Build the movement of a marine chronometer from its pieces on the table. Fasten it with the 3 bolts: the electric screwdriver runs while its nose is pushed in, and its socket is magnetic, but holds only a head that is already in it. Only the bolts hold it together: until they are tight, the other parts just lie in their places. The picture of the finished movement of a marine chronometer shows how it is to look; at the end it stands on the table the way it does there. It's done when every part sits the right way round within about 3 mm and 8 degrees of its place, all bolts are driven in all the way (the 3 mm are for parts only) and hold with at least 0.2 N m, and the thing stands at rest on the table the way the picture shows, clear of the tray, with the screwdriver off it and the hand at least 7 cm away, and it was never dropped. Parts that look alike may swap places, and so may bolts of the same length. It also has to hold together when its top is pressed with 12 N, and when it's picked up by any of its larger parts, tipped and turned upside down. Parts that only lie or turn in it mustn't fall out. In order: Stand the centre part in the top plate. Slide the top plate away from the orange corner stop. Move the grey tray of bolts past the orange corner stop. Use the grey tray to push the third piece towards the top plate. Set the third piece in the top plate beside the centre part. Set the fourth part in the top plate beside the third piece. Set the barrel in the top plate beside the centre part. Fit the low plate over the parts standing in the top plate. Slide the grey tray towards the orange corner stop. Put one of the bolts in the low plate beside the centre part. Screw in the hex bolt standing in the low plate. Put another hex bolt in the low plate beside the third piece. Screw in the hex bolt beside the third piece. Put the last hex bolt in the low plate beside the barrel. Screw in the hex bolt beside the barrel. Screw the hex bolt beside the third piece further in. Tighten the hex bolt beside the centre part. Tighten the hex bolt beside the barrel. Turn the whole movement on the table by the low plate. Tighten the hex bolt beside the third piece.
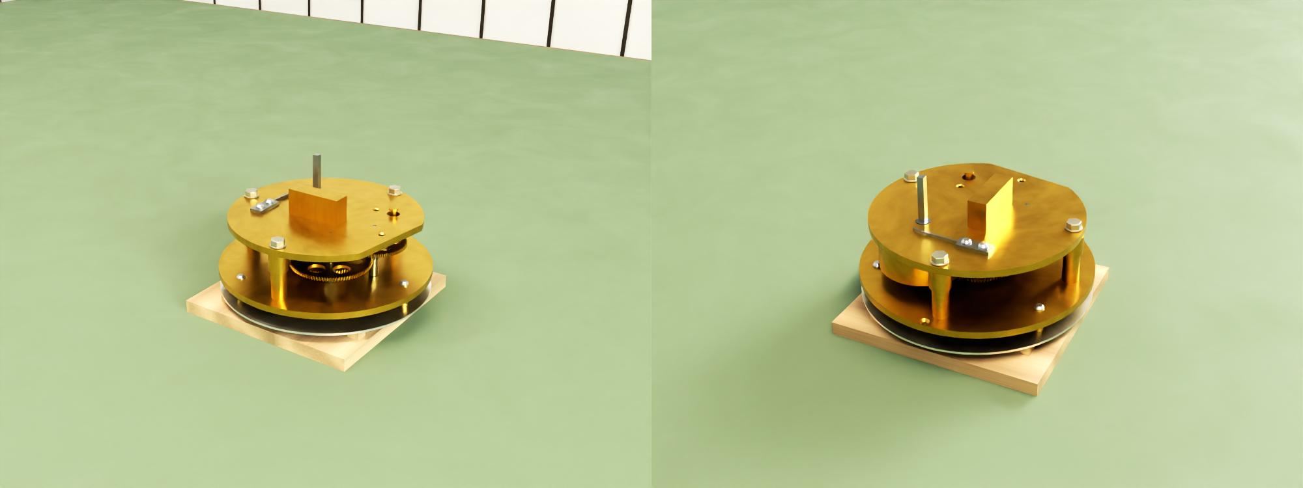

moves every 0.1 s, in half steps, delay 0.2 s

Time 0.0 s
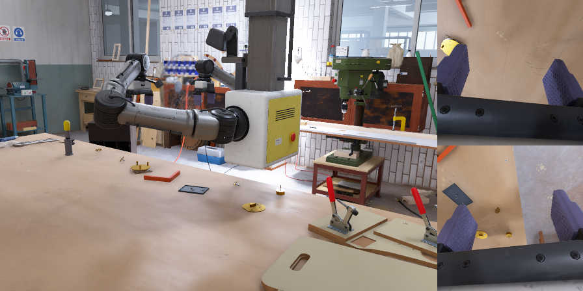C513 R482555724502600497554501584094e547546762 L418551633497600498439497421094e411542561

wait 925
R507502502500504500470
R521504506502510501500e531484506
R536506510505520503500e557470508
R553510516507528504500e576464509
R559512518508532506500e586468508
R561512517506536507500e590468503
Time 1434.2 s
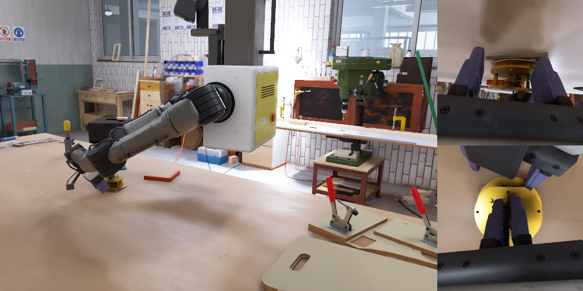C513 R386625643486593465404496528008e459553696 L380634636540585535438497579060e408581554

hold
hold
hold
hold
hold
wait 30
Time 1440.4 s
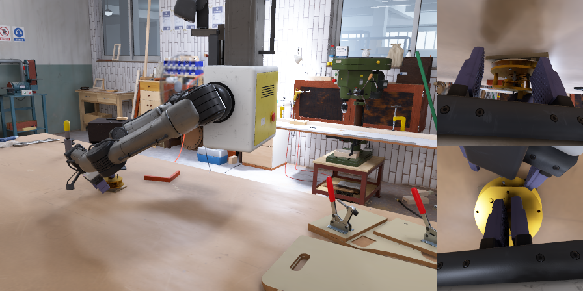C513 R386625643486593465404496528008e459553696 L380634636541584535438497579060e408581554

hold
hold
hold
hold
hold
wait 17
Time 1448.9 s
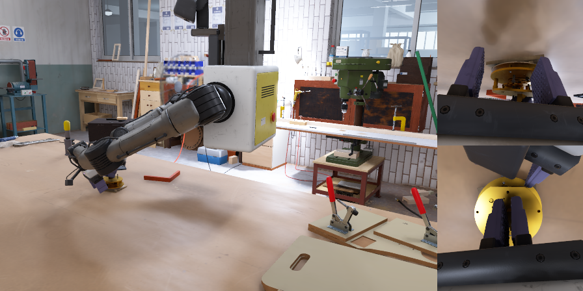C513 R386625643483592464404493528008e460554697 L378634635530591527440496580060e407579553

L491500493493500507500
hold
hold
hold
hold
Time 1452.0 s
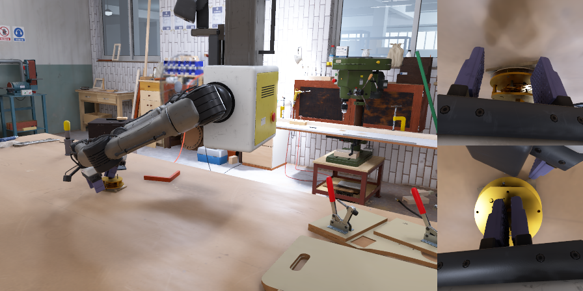C513 R386625643483592464404493528008e459554697 L376634633523595521440497580060e406577553

hold
hold
hold
hold
hold
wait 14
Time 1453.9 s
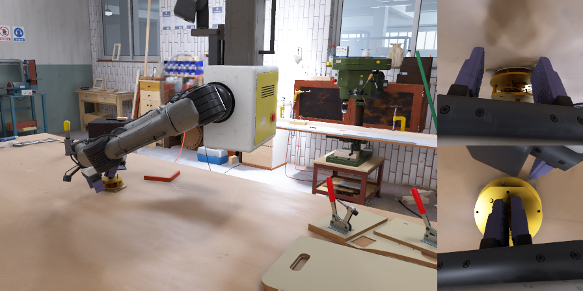C513 R386625643483592464404493528008e459554697 L376634633523595521440497580060e406577553

hold
hold
hold
hold
hold
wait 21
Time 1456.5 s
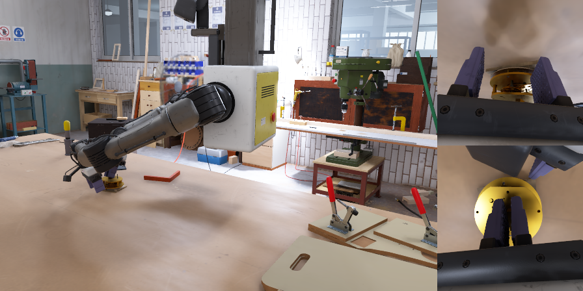C513 R386625643483592464404493528008e459554697 L376634633523595521440497580060e406577553

hold
hold
hold
hold
hold
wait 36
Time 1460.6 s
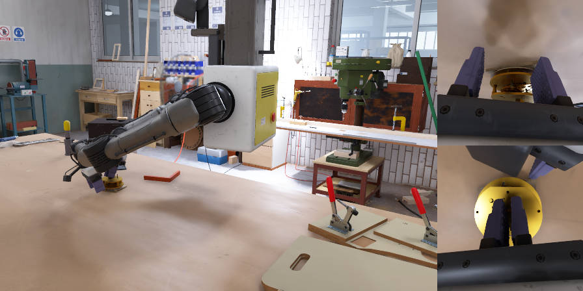C513 R386625643483592464404493528008e459554697 L376634633523595521440497580060e406577553

hold
hold
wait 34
L502500502
L503500508502500498500
L507502513505500494500
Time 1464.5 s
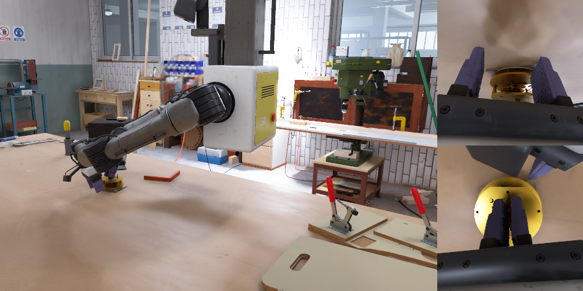C513 R386625643483592464404493528008e459554697 L376634633523595521440497580060e406577553

L507504515505498494500e501498510
L505504515503498494500
L505500515502500496500
L505502513505500494500
L505502509505500494500
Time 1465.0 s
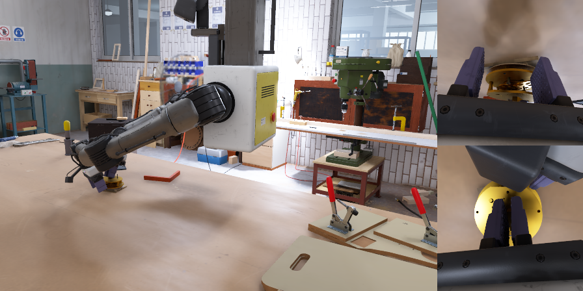C513 R386625643483592464404493528008e459554697 L377635637527593524439497580060e406577556

L504502504507500493500
L504500502507500491500
L506500503509500489500
L506498503509500489500
L506498503509500491500
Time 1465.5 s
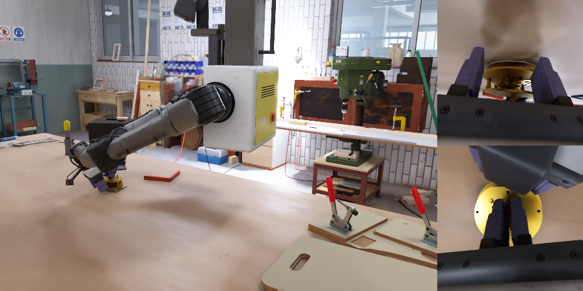C513 R386625643483592464404493528008e459554697 L378635638532591528439497579060e407578557

L506498505507502491500
R500504498500500498500 L506498505505502492500
hold
R500504498500500498500 L506498503
L506498503502502498500
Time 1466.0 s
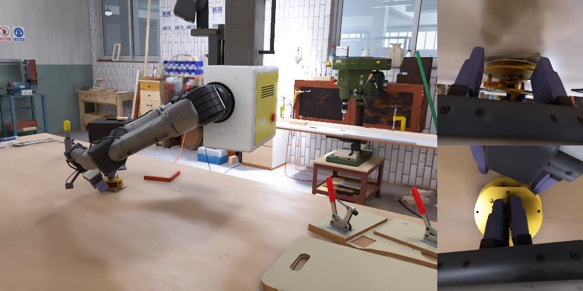C513 R386625643483592464404493528008e460554697 L378635638539586533438497579060e408579558

L508496503
hold
R500504498500500498500 L508496503502502498500
L510496503
R500504498500500498500
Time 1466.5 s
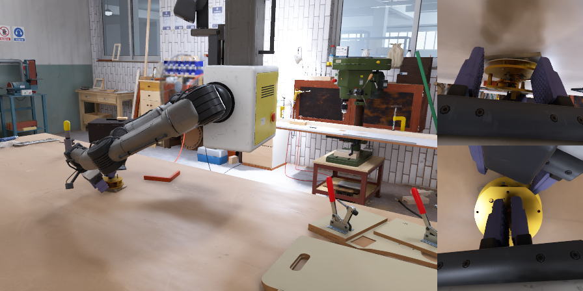C513 R386625643484592465404494528008e459554697 L378634638540585534438497578060e408580558

R500506498500500498500 L510498505504502498500
hold
hold
hold
hold
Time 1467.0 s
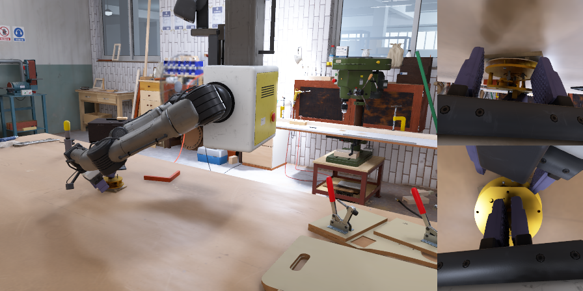C513 R385625643485592465404495528008e459554697 L379634638540585535437497578060e408580557

hold
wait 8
R500504498500498500500
hold
R500504498500500500500
hold
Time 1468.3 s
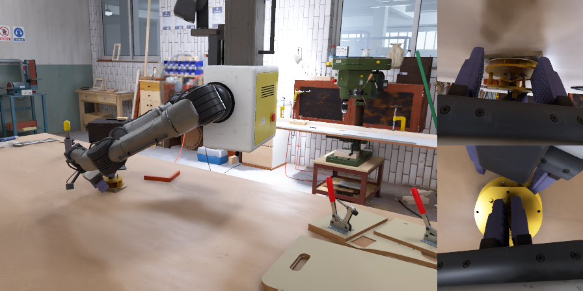C513 R386625643485593465404496528008e459554697 L379634638540585535438497578060e408580557

hold
hold
hold
hold
hold
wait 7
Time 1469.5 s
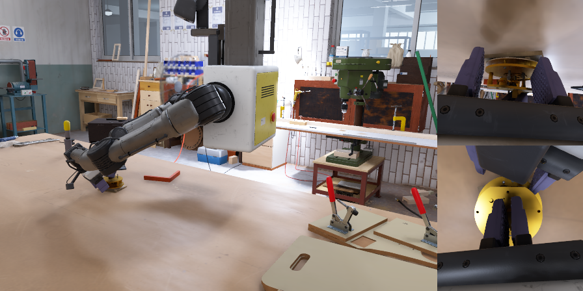C513 R386625643486593465404496528008e459553696 L379634638540585535438497578060e408580557

hold
hold
hold
hold
hold
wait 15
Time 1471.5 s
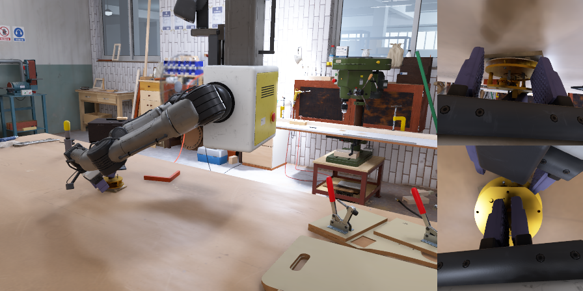C513 R386625643486593465404496528008e459553696 L379634638540585535438497578060e408580557

hold
hold
hold
hold
hold
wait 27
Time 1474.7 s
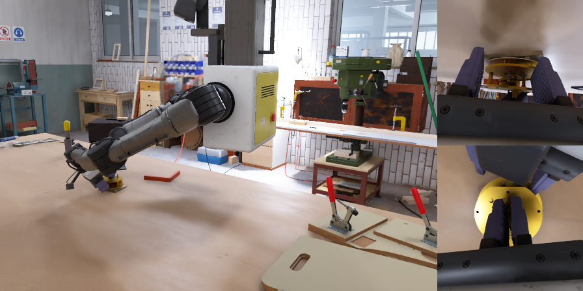C513 R386625643486593465404496528008e459554696 L379634638540584536438497578060e408580557

hold
hold
hold
hold
hold
hold
hold
hold
hold
hold
R500504498
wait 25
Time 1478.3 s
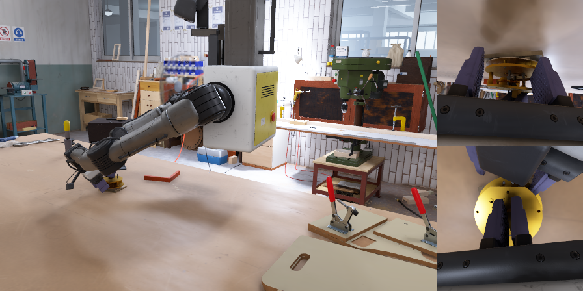C513 R386625643486593465404496528008e459553696 L379634638540584536438497578060e408580557

hold
hold
hold
hold
hold
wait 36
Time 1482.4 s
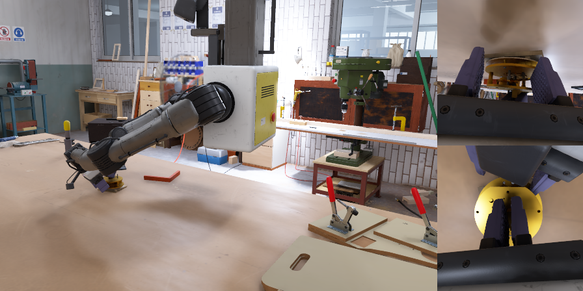C513 R386625643486593465404496528008e459553696 L379634638540584536438497578060e408580557

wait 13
L504500502498504502500
R500504498500500504500 L498500500496504504500
R500502498497500506500 L494500497495504506500
R500502498497500506500 L490500495495504508500
R498500500 L489498493493502509500
L487498491491500509500
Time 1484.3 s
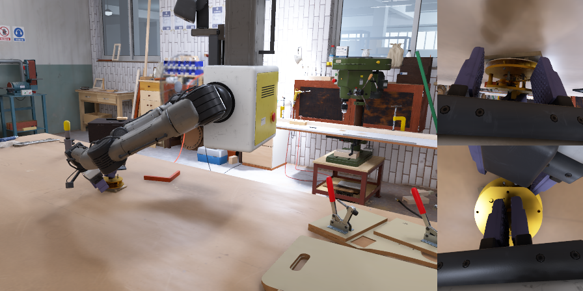C513 R386626643483592464404494528008e459554697 L378634638538587532439497580060e408579557

L487498489491500509500
L485498490493500509500
L488498495
hold
hold
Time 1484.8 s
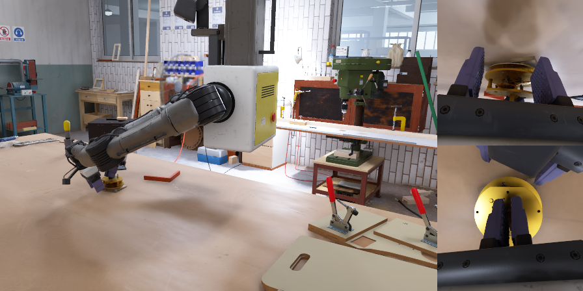C513 R386626643483592464404493528008e460554697 L375634636531591526440497580060e407577557

hold
hold
hold
hold
hold
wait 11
